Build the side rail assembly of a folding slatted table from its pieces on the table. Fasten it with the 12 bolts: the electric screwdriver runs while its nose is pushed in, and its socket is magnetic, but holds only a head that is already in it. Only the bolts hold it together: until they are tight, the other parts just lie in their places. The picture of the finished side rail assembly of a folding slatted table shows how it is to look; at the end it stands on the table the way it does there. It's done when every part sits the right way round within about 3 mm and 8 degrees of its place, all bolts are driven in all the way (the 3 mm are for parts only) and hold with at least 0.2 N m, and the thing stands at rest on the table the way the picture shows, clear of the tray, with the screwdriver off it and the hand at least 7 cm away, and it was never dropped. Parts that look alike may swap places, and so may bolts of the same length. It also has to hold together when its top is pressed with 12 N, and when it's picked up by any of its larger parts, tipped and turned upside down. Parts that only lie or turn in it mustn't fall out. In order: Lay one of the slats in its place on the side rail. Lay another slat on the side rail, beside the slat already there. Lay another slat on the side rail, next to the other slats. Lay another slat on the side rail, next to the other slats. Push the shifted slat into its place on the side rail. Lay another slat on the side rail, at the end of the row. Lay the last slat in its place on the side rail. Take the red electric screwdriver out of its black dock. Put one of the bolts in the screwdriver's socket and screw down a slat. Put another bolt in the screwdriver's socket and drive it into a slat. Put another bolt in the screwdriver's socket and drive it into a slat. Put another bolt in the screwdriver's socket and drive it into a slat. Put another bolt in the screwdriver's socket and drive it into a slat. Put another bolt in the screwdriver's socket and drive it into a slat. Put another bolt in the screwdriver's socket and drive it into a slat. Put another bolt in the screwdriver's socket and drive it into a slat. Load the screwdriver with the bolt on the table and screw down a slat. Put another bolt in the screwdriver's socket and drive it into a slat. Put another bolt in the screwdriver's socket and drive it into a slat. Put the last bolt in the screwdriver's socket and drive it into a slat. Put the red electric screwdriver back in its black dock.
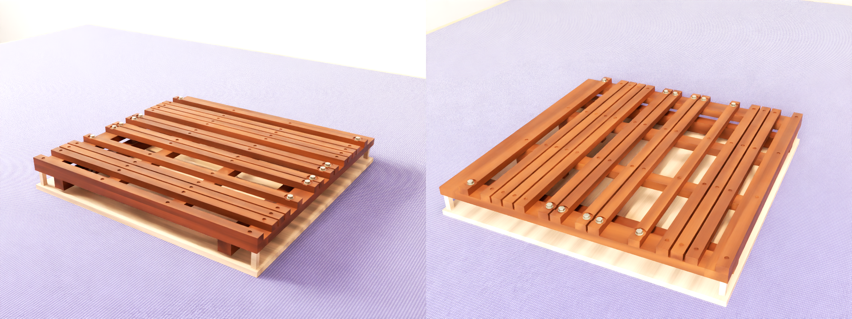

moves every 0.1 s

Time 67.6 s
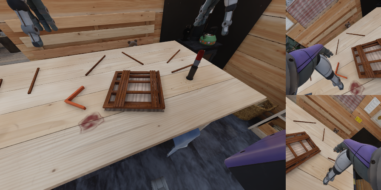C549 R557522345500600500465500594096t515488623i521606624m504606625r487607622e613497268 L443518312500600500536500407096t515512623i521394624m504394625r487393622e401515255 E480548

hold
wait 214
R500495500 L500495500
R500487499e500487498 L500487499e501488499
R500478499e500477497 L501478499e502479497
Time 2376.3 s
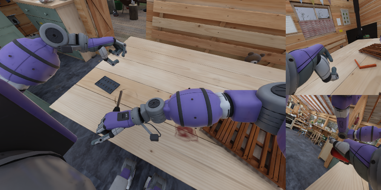C555 R462604275444581482418443498000t566595579i522549586m505544580r488541573e575550274 L475569345555583496431543442011t517472606i518434607m507456574r490460565e388564280 E525555

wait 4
L498501501500500501500
L491506506500500504500t500497499i500502499m500500499r500500499
L481511513501500508500t501494498i501505498m500500497r500500497
L470518521501500512500t500491497i501508497
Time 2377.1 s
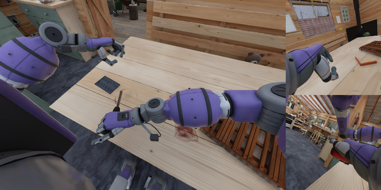C555 R462604275444581482418443498000t566595579i522549586m505544580r488541573e575550274 L471571348551586496429540442008t518469605i518436606m507456573r490460564e388563280 E525555

L463523527501500515500t500492498i501507498m500500497r500500497
L460524529501500516500t501493498i501506498m500500497r500500497
L459523529501500517500t500498500i500502500m500500497
L460523528501500517500t500506503i499495503m500501503r500500505
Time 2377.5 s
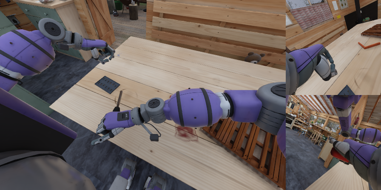C555 R462604275444581482418443498000t566595579i522549586m505544580r488541573e575550274 L454582360531595497421524443000t518460603i519444604m507456569r490460561e387556285 E525555

L461524529501500517500i499495504m500500502
L461525530502499517500
L465522527502499516500t500501501i500500501m499500502
L473518520501500513500m499500503
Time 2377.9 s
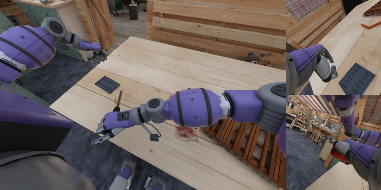C555 R462604275444581482418443498000t566595579i522549586m505544580r488541573e575550274 L437592372507600499418506443004t518467606i518439608m507457571r490460566e390553291 E525555

L482512513501500509500
L491506506
L497502502
hold
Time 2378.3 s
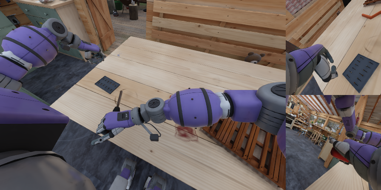C555 R462604275444581482418443498000t566595579i522549586m505544580r488541573e575550274 L432595375500600500418500443004t518467606i518439608m506457574r490460566e392554294 E525555

hold
hold
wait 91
L500500498500503500500
L500499494499511500500
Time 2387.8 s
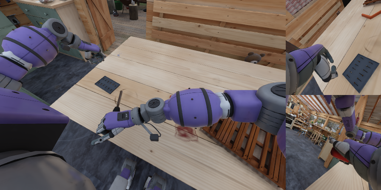C555 R462604275444581482418443498000t566595579i522549586m505544580r488541573e575550274 L432595375500600500417500444004t518467606i518439608m506457574r490460566e392554294 E525555

L499499490498519499500
L498499486498527499500
L498499483498532498500
L499499482497533498500
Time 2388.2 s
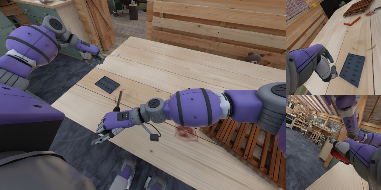C555 R462604275444581482418443498000t566595579i522549586m505544580r488541573e575550274 L431595370501600497403500477004t518467606i518439608m506457574r490460566e396555297 E525555

L500499481497534498500
L500499481497535497500
L499499481498535497500
L499499482498534497500e512493514
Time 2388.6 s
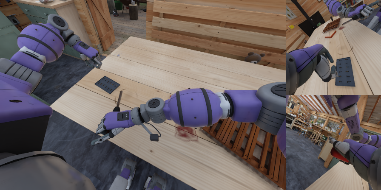C555 R462604275444581482418443498000t566595579i522549586m505544580r488541573e575550274 L431594362503600493404505526004t518467606i518439608m506457574r490460566e403556304 E525555

L499499482498533497500e508488512
L498498483498532497500e505485510
L499498483499530496500e501480508
L499499483499530496500e498474506
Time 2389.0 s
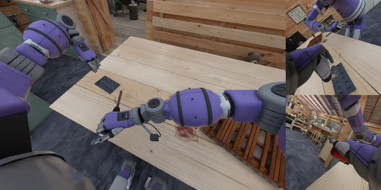C555 R462603275444581482418443498000t566595579i522549586m505544580r488541573e575550274 L431593354504599489426510567004t518467606i518439608m506457574r490460566e405549308 E525555

L499499483499529496500e498472506
L498500485498526496500e500477505
L498500488498520497500e501482504
L499501492499513498500
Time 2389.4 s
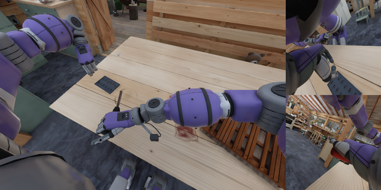C555 R462603275444581482418443498000t566595579i522549586m505544580r488541573e575550274 L430593348506599486457515589004t518467606i518439608m506457574r490460566e404539310 E525555

hold
hold
hold
hold
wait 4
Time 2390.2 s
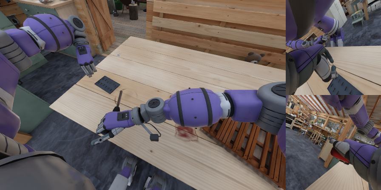C555 R462603275444581482418443498000t566595579i522549586m505544580r488541573e575550274 L430593347506599486461516591004t518467606i518439608m506457574r490460566e404539310 E525555

B504500500
B516500499
B528500498
B532500498
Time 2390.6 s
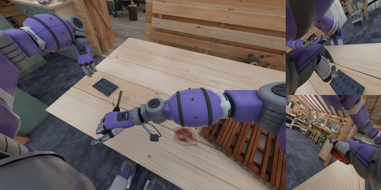C556 R464601274444581482418443498000t566595579i522549586m505544580r488541573e576547272 L432590347506599486461515591004t518467606i518439608m506457574r490460566e405536307 E525555

L501501502 B524500498
hold
hold
hold
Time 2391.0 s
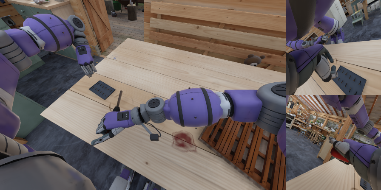C556 R467601271444581481418443496000t566595579i522549586m505544580r488541573e580548272 L434591342506599486459516590004t518467606i518439608m506457574r490460566e409537305 E525555

hold
hold
hold
hold
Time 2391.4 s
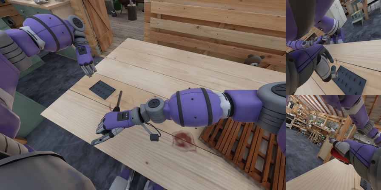C556 R468601271444581481418443497000t566595579i522549586m505544580r488541573e580548272 L434591343506599486459516590004t518467606i518439608m506457574r490460566e409537305 E525555

hold
hold
hold
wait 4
L500502500
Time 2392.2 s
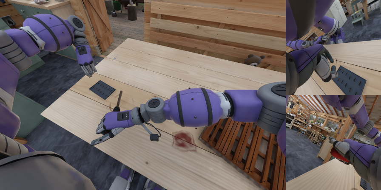C556 R468601271444581481418443497000t566595579i522549586m505544580r488541573e580548272 L434591343506599486459516590004t518467606i518439608m506457574r490460566e409537305 E525555

L500510500
L500520500
L500529500
L500533500
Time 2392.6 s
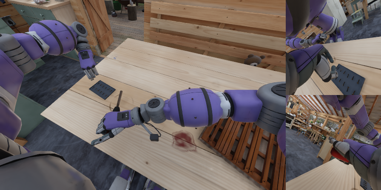C556 R468601271444581481418443497000t566595579i522549586m505544580r488541573e580548272 L434599343506599485459516590004t518467606i518439608m506457574r490460566e410540306 E525555

L500534499
L500532499
L500526499
L500519499
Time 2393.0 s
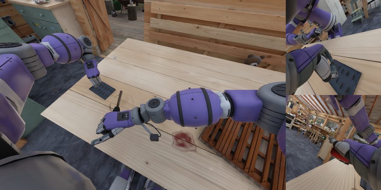C556 R468601271444581481418443497000t566595579i522549586m505544580r488541573e580548272 L434612342506599485459516590004t518467606i518439608m506457574r490460566e414545307 E525555

L499510499
hold
hold
hold
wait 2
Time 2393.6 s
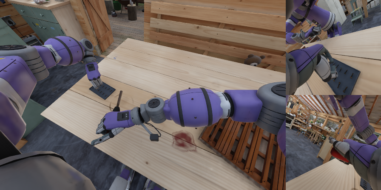C556 R468601271444581481418443497000t566595579i522549586m505544580r488541573e580548272 L434614342506599486459516590004t518467606i518439608m506457574r490460566e414546307 E525555

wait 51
L500503500501502501500
L499509500505505502500
L498514500507507502500t500501500i500499500
L497516499508507503500
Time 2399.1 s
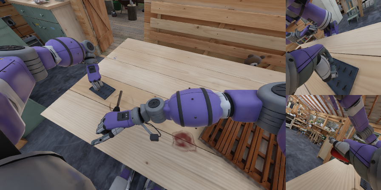C556 R468601271444581481418443497000t566595579i522549586m505544580r488541573e580548272 L434618342503600491465510593004t518467606i518439608m506457574r490460566e413547306 E525555

L498516499507506503500e495497497
L499513500505504502500
L500510501
L500508500
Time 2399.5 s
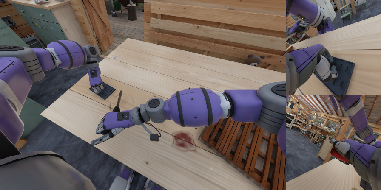C556 R468601271444581481418443497000t566595579i522549586m505544580r488541573e580548272 L433623343500600498470502596005t518467607i518438608m506457574r490460566e412546305 E525555

L500507500
L500506500
L501504500
hold
